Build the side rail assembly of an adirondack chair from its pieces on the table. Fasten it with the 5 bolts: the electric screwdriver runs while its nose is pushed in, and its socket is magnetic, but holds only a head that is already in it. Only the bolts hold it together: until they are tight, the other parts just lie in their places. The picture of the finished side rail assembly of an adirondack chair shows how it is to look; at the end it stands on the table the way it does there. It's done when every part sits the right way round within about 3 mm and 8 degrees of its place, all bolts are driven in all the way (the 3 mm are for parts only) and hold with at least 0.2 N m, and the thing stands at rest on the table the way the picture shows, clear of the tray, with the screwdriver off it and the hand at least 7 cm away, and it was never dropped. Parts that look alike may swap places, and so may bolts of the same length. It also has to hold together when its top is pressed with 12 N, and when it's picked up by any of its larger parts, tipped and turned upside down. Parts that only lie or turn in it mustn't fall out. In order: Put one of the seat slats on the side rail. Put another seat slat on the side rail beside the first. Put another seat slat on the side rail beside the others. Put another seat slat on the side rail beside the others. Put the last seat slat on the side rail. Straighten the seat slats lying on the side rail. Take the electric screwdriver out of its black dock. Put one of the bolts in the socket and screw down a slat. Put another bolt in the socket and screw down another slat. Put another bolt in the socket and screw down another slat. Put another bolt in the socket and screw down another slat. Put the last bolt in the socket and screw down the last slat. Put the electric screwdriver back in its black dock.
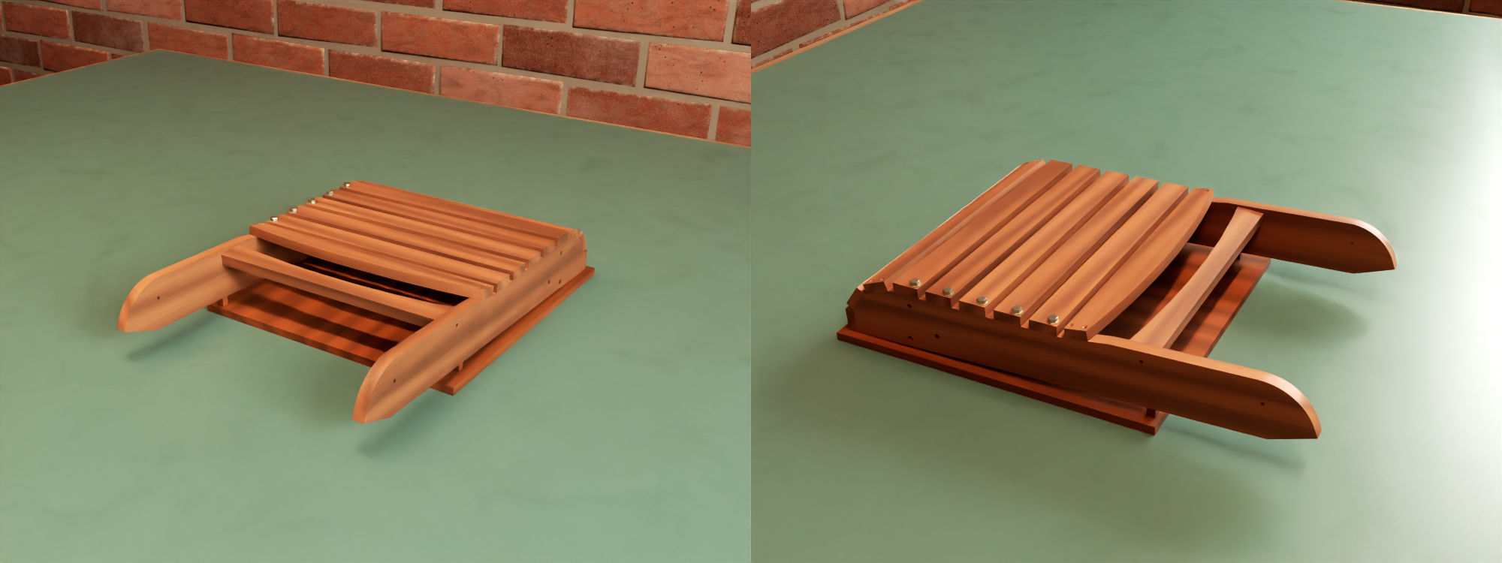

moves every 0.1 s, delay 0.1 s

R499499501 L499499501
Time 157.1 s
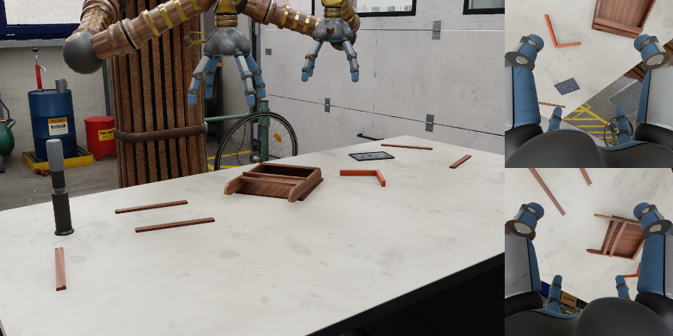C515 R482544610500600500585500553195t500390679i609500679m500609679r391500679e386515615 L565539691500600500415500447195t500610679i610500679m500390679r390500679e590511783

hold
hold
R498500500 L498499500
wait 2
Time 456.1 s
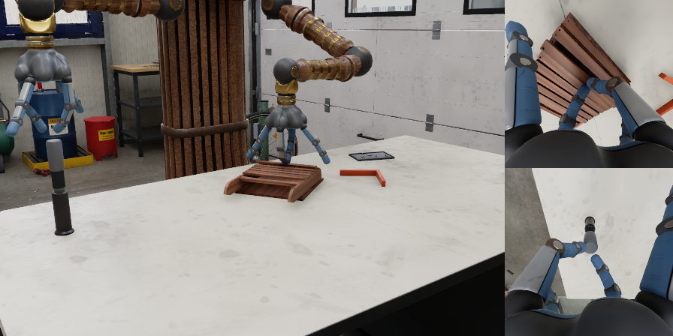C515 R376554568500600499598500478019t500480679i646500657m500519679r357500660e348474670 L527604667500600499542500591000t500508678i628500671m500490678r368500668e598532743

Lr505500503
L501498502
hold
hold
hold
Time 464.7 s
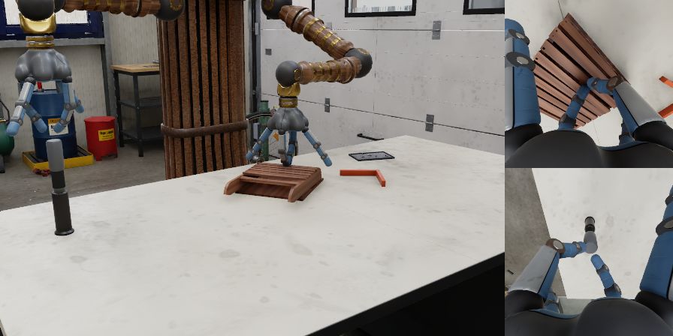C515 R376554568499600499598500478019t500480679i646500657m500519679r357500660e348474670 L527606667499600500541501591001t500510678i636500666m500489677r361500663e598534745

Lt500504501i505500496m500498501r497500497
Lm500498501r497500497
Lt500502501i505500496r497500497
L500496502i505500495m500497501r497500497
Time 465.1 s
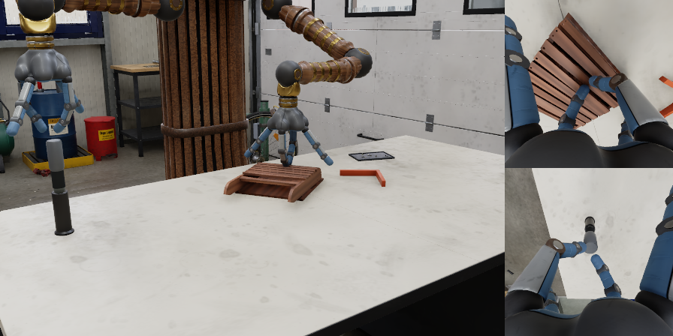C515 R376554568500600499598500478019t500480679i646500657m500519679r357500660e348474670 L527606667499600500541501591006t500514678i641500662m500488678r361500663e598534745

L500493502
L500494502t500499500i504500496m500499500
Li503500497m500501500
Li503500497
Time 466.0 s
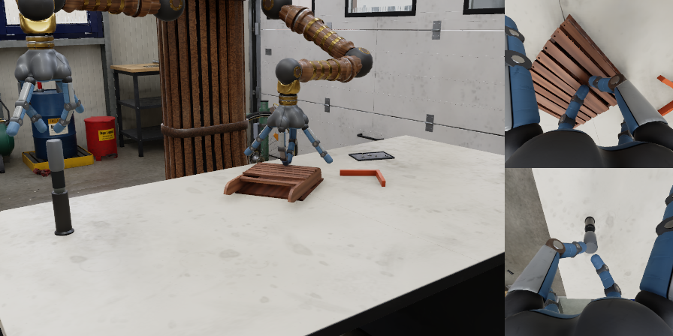C515 R376554568499600499598500478019t500480679i646500657m500519679r357500660e348474670 L527604667499600500541501591007t500513679i639500664m500487679r361500664e599534745

Li503500497r495500496
Li504500496r495500496
Lr496500496
Li506500495
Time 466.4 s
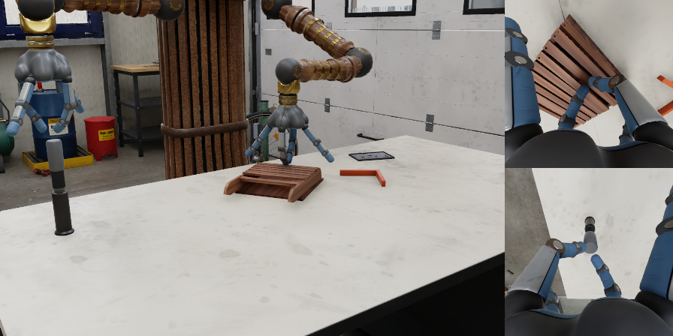C515 R376554568499600499598500478019t500480679i646500657m500519679r357500660e348474670 L527604667499600500541501591007t500513679i637500666m500487679r356500660e599534745

hold
hold
Li505500496
Li505500496
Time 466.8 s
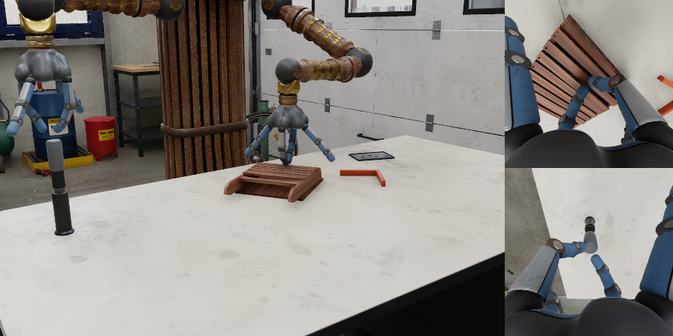C515 R376554568499600499598500478019t500480679i646500657m500519679r357500660e348474670 L527604667499600500541501591007t500513679i639500664m500487679r354500658e599534745

Li505500496
Li504500496
Li503500497
hold
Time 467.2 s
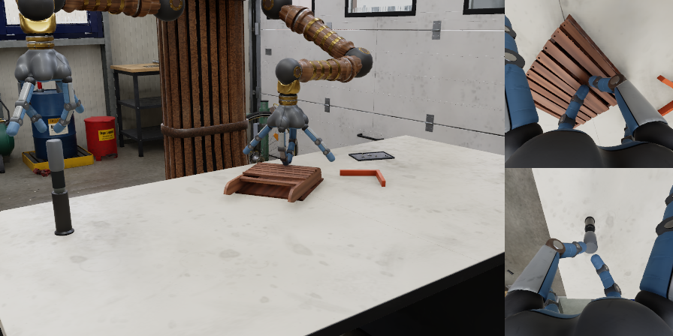C515 R376554568499600499598500478019t500480679i646500657m500519679r357500660e348474670 L527604667499600500541501591007t500513679i644500659m500487679r354500657e599534745

hold
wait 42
L499499499
L497499493500501500500
L494499488500502499500
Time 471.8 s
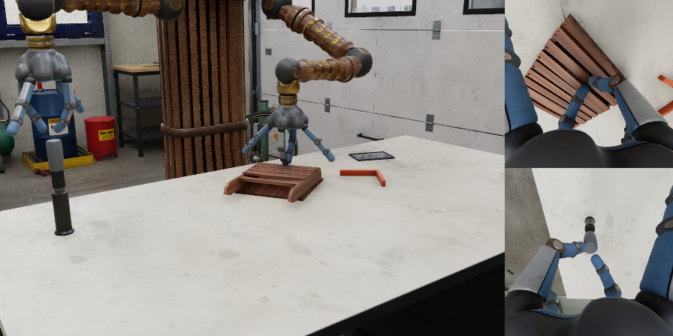C515 R376554568499600499598500478019t500480679i646500657m500519679r357500660e348474670 L527604667499600500541501591007t500513679i646500658m500487679r354500657e598534744

L493499486500502499500
L494500489
L498502495499501500500e495496493
L501503500
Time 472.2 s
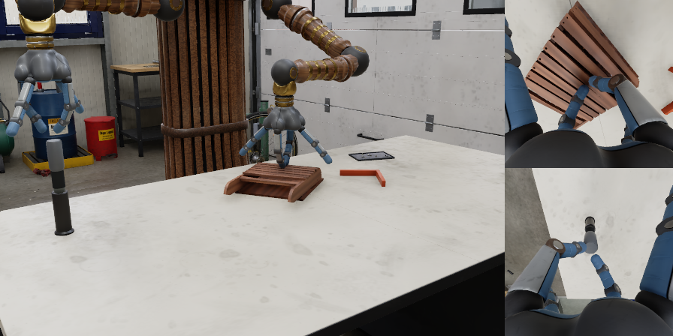C515 R376555568500600500598500478019t500480679i646500657m500519679r357500660e348474670 L524605661500600501543500590007t500513679i646500658m500487679r354500657e594532739

L502502501
L501502502
L501502502
hold
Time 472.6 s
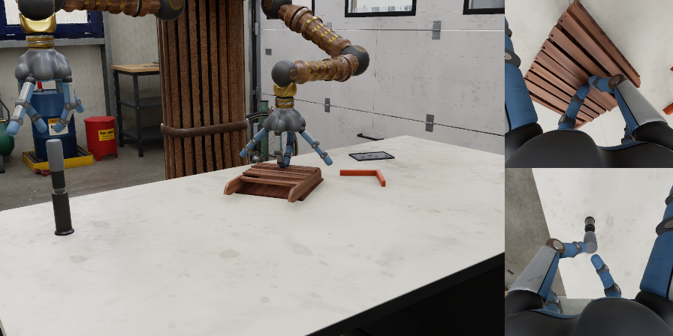C515 R376554568499600499598500478019t500480679i646500657m500519679r357500660e348474670 L525606661500600500543500590005t500513679i646500658m500489678r354500657e594531739

Lt500498500m499499501
Lt500495500m500498501
Lt500495500
Lt500494500
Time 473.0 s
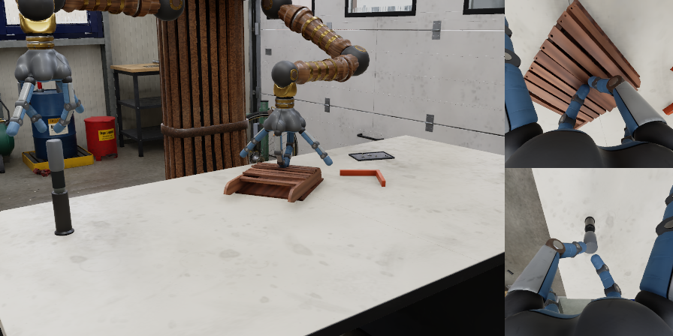C515 R376554568500600499598500478019t500480679i646500657m500519679r357500660e348474670 L525606661500600500543500590002t500510679i646500658m500489678r354500657e594532739

Lt500497498i499500501m500503499r501500501
Lt500497497i493500506m500506497r506500505
L499500501t500497497m500507497r508500506
L499498502i492500506r508500506
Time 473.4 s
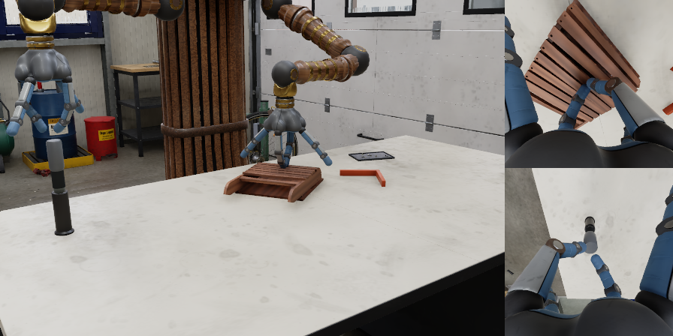C515 R376554568499600499598500478019t500480679i646500657m500519679r357500660e348474670 L525606661500600500543500590000t500507678i642500661m500492677r357500660e594531739

L499495502i492500506r508500506
L501494503500499500500i492500506
L502495503i492500505r506500504
L500500501i494500504r507500504
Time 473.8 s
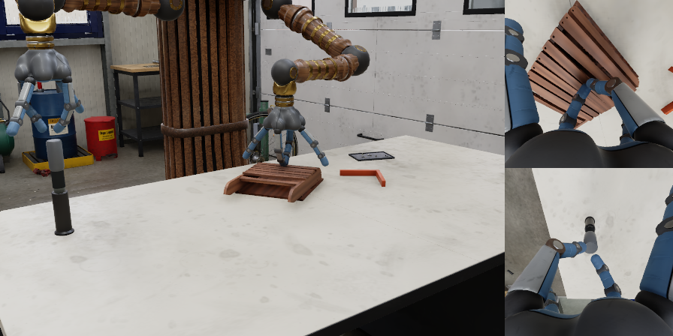C515 R376554568499600499598500478019t500480679i646500657m500519679r357500660e348474670 L524604661500600500543500590000t500506677i634500667m500493676r366500666e594531739

Li496500502r506500504
L499500501500501500500i497500502r504500503
L500499501i498500501
hold
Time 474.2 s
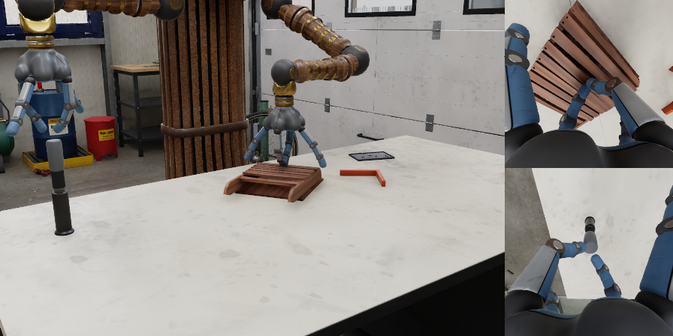C515 R376554568499600499598500478019t500480679i646500657m500519679r357500660e348474670 L524605661500600500543500590000t500506678i627500671m500493676r372500671e594531739

hold
L501497502499499500500
L502494503499497500500r501500500
L502495503
L501497502500499500500
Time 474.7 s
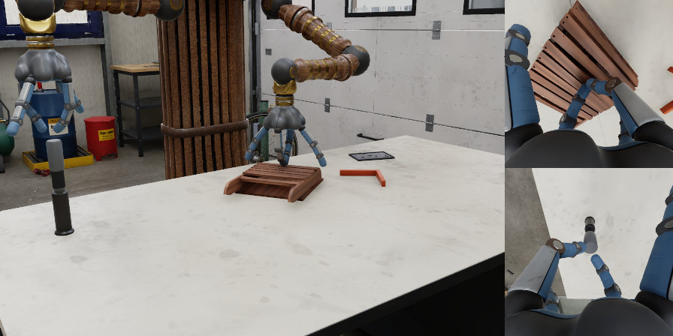C515 R376554568500600499598500478019t500480679i646500657m500519679r357500660e348474670 L525604661500600499541501591000t500506678i626500672m500493676r374500672e595531740

hold
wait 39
Lt500498499r499500500
Lt500501500i506500497m499500500r494500497
Lt500504501i514500491m500496502r488500492
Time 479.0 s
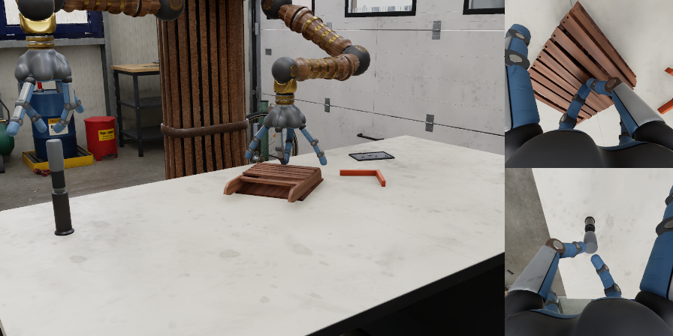C515 R376554568499600499598500478019t500480679i646500657m500519679r357500660e348474670 L525603661500600499541501591000t500507678i627500671m500493676r373500671e595531740

Lt500506501i516500489m500494502r484500489
Lt500505501i511500491r486500489
Li507500494
Li505500496
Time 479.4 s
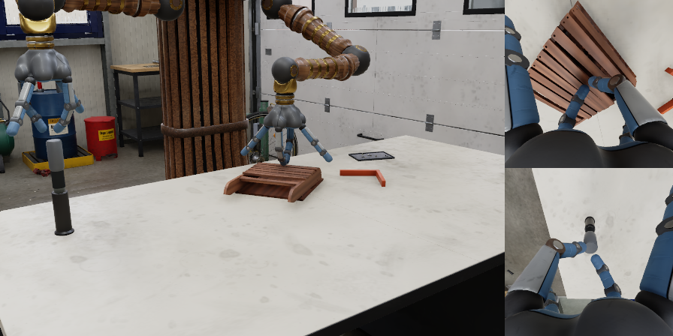C515 R376554568500600499598500478019t500480679i646500657m500519679r357500660e348474670 L525603662500600499541501591005t500513679i641500662m500488678r357500660e595531740

Lr495500496
Lr495500496
hold
hold
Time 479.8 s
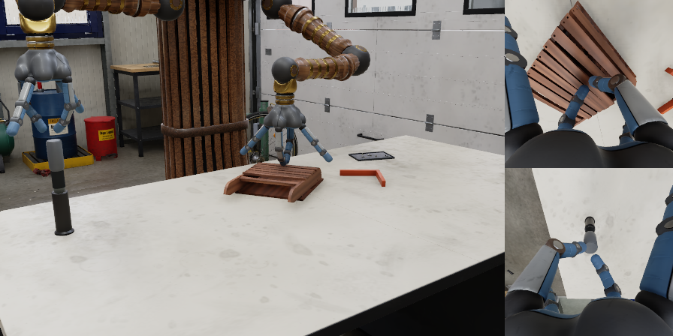C515 R376554568499600499598500478019t500480679i646500657m500519679r357500660e348474670 L525603661500600499541501591006t500513679i644500659m500487678r355500659e595531740

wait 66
L500499502
L501495504
L502491506
L503491509
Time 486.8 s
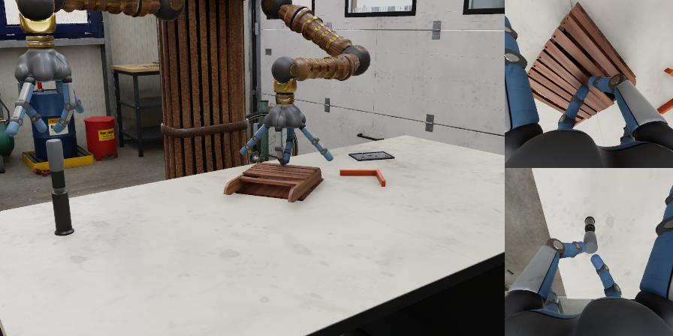C515 R376554568500600499598500478019t500480679i646500657m500519679r357500660e348474670 L525602662500600499541501591006t500513679i644500659m500487678r354500658e595531740

L504494511501501500500
L503497508
hold
hold
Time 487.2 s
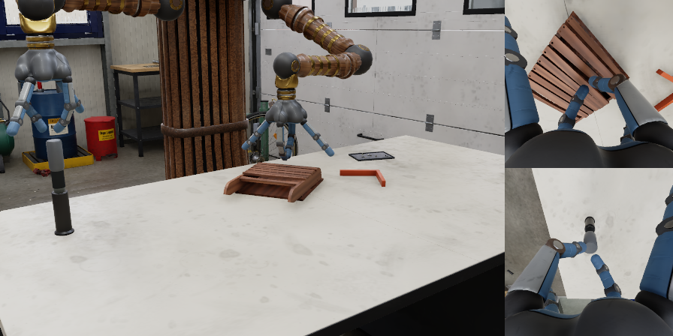C515 R376554568500600499598500478019t500480679i646500657m500519679r357500660e348474670 L526600665500600500541500591006t500513679i644500659m500487678r354500658e598531742

hold
hold
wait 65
L500500500
L498504497500501500500
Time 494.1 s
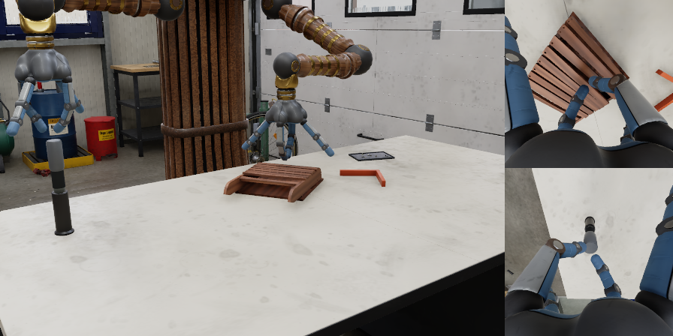C515 R376554568499600499598500478019t500480679i646500657m500519679r357500660e348474670 L526600665500600500541500591006t500513679i644500659m500487678r354500658e598531742

L496507493500503500500
L496509490499503500500
L496508489499503500500
L498506495
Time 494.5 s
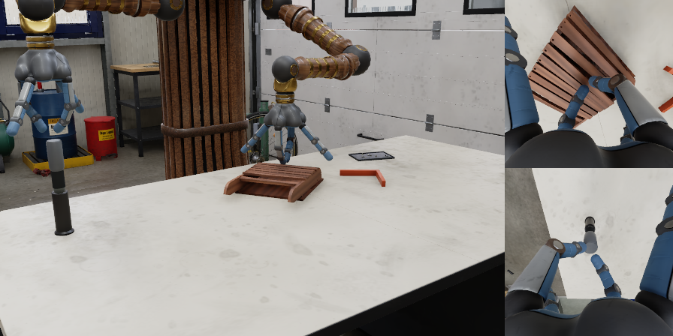C515 R376554568499600499598500478019t500480679i646500657m500519679r357500660e348474670 L525603662500600500544500590006t500513679i644500659m500487678r354500658e595531740

L500503500
L501503502
L500503502
L500502501
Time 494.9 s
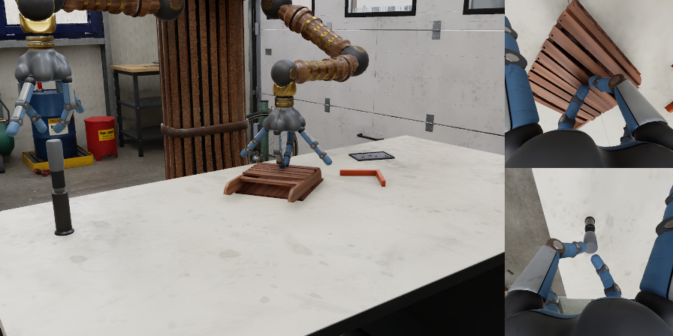C515 R376554568499600499598500478019t500480679i646500657m500519679r357500660e348474670 L524605660500600500546500589006t500513679i644500659m500487678r354500658e594532739

Lm500499501
hold
Lt500497500m500500501
Lt500495500m500503501
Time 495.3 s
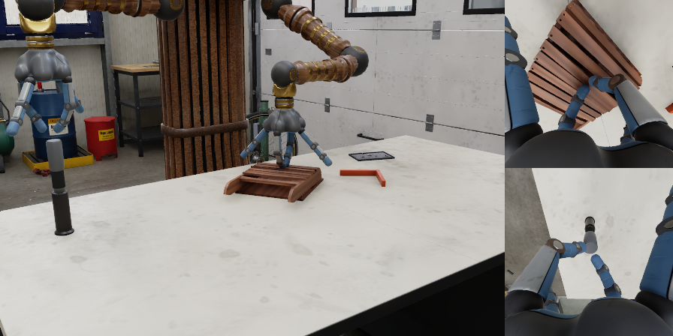C515 R376554568500600499598500478019t500480679i646500657m500519679r357500660e348474670 L524606660500600500546500589005t500513679i644500659m500489678r354500658e593532739

Lt500494500
Lt500495499m500504500
Lt500498499i501500499m500502499
Lt500496497i498500501m500506496r504500503
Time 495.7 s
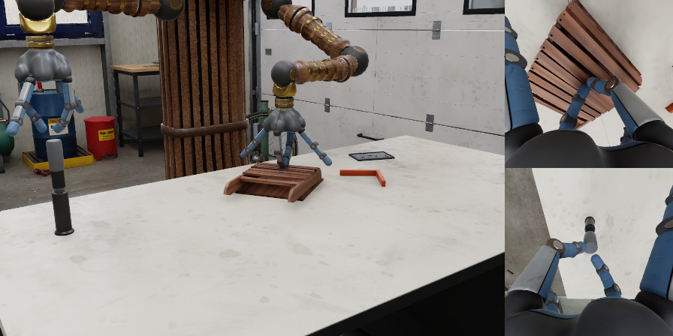C515 R376554568500600499598500478019t500480679i646500657m500519679r357500660e348474670 L524606660500600500546500589000t500509680i644500659m500491679r354500658e593532739

Li495500504r507500506
Li495500504r508500506
Li498500502r508500506
Li499500500r508500506
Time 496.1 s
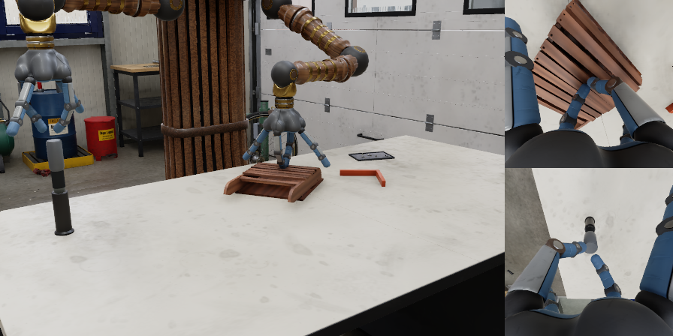C515 R376554568500600499598500478019t500480679i646500657m500519679r357500660e348474670 L524606660500600500546500589000t500509679i636500666m500491679r362500664e593532739

L500499502r508500505e499496497
L500497502i499500501r508500505
L500496501i494500504
L501495503500499500500i494500504r503500502
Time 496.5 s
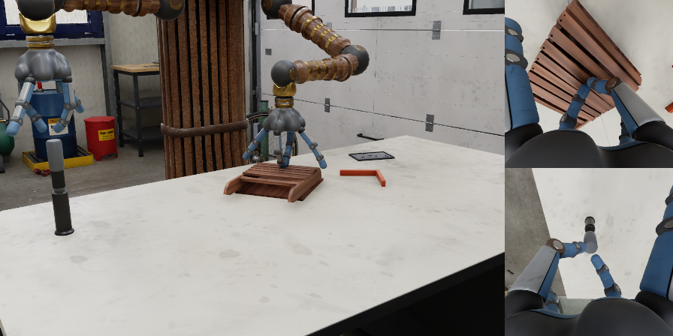C515 R376554568499600499598500478019t500480679i646500657m500519679r357500660e348474670 L524605660500600500546500589000t500509679i635500666m500491678r370500669e594531739

L502495504500497500500i499500500
L503495505500496500500i507500495
L503496505500497500500
hold
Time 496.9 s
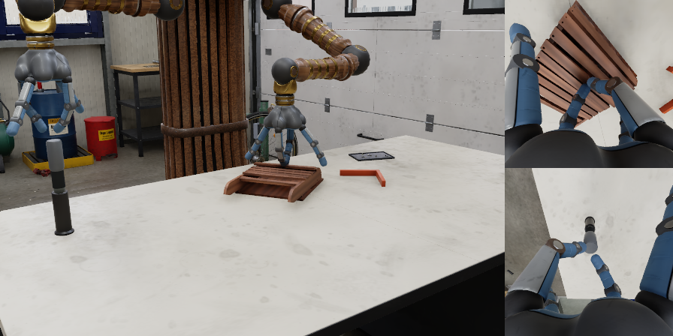C515 R376554568500600499598500478019t500480679i646500657m500519679r357500660e348474670 L525603661500600500542500591000t500509679i629500671m500491678r373500671e595531739

hold
L500499501
hold
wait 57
L500501501501499501500
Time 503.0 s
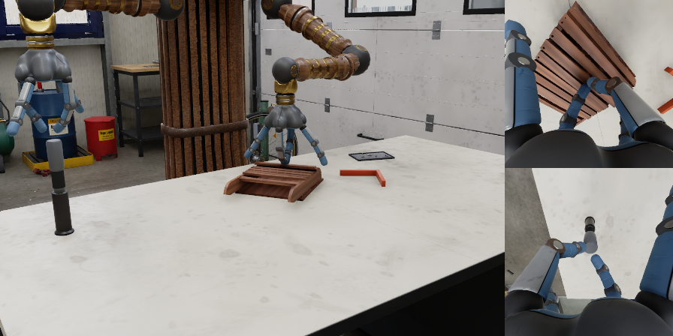C515 R376554568499600499598500478019t500480679i646500657m500519679r357500660e348474670 L525603662500600500542500591000t500509679i632500669m500491678r373500671e595531740

L500503500
L500504500501500501500
L500504501
L500503501
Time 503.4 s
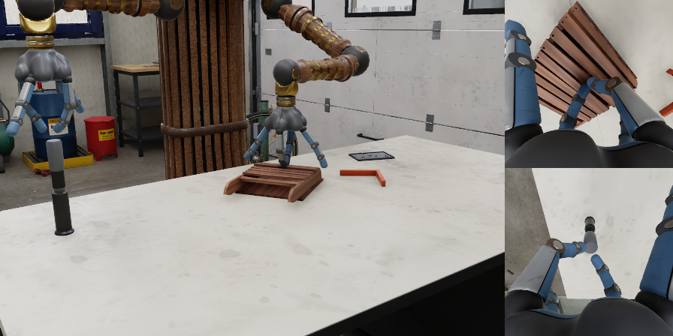C515 R376554568499600499598500478019t500480679i646500657m500519679r357500660e348474670 L525605661499600502541499591000t500509679i632500669m500491678r373500671e594532740

L500502501
L500501501
L500501501i504500497
Lt500498498i505500496m500503498r495500497
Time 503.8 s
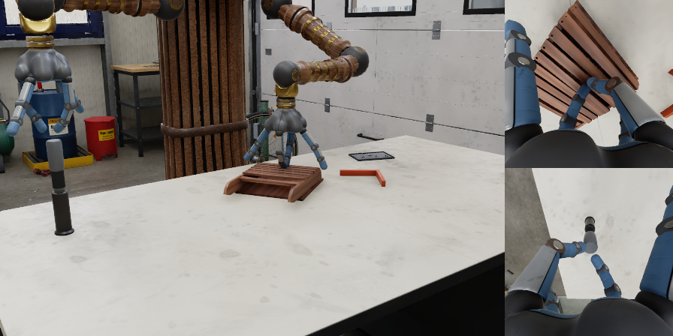C515 R376554568499600499598500478019t500480679i646500657m500519679r357500660e348474670 L525606661499600502541499591000t500509679i632500669m500491678r373500671e594532740

Lt500502499i505500496m500499499r487500491
Lt500504500i513500490m500496501r483500487
Lm500495501r486500490
Lt500503501
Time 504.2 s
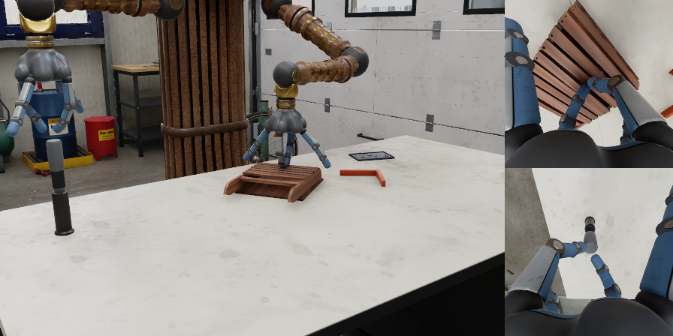C515 R376554568499600499598500478019t500480679i646500657m500519679r357500660e348474670 L525606661499600501541499591000t500510678i635500667m500491678r362500664e594532740

hold
Lt500502501i504500496r499500499
L500499501t500502501i503500497m500497502
L500495501i503500497
L500492500i504500496
